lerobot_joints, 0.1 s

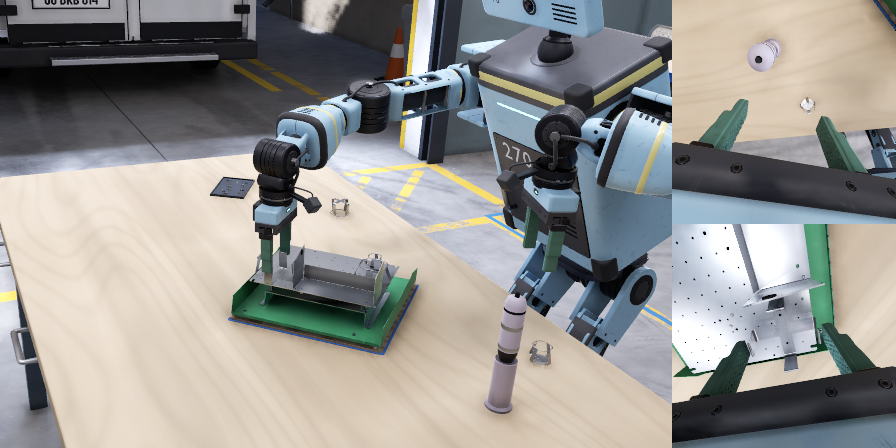R joints 109 3 -99 35 -83 80 -103, 658 -99 875, -2 2 -100, 71 70 0, 83. L joints 128 73 -91 127 101 -98 34, 378 331 1032, -1 0 -100, -34 -94 0, 79. Torso joints 431. Base. Camera 1233 1178 1546, -45 -81 -39, -89 46 6
{"right_j1.pos": 109.1, "right_j2.pos": 3.0, "right_j3.pos": -99.5, "right_j4.pos": 35.0, "right_j5.pos": -83.1, "right_j6.pos": 80.5, "right_j7.pos": -102.6, "right_grip.pos": 76, "left_j1.pos": 128.4, "left_j2.pos": 72.9, "left_j3.pos": -91.4, "left_j4.pos": 126.7, "left_j5.pos": 101.2, "left_j6.pos": -97.6, "left_j7.pos": 34.5, "left_grip.pos": 72, "t1.pos": 430.6, "forward.pos": 0.0, "left.pos": 0.0, "turn_left.pos": 0.0}

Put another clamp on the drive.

{"right_j1.pos": 109.4, "right_j2.pos": 3.2, "right_j3.pos": -99.4, "right_j4.pos": 35.5, "right_j5.pos": -83.0, "right_j6.pos": 80.7, "right_j7.pos": -102.4, "right_grip.pos": 76, "left_j1.pos": 128.4, "left_j2.pos": 72.9, "left_j3.pos": -91.4, "left_j4.pos": 126.7, "left_j5.pos": 101.2, "left_j6.pos": -97.6, "left_j7.pos": 34.5, "left_grip.pos": 72, "t1.pos": 430.6, "forward.pos": -0.2, "left.pos": -0.2, "turn_left.pos": 0.0}
